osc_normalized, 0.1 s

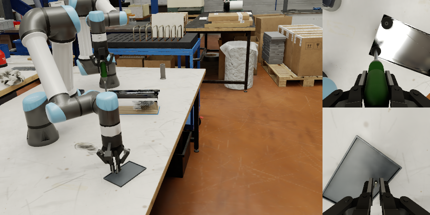R 534 -643 42, 0 0 -100, -98 -20 0, 10. L 263 -77 274, 1 0 -100, 87 50 1, 30. Camera 982 -1584 703, -24 89 -38, 97 24 -4

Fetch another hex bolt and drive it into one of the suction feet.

[0.000, 0.000, 0.000, 0.000, 0.000, 0.000, 0.77, 0.000, 0.000, 0.000, 0.000, 0.000, 0.000, 1.00]
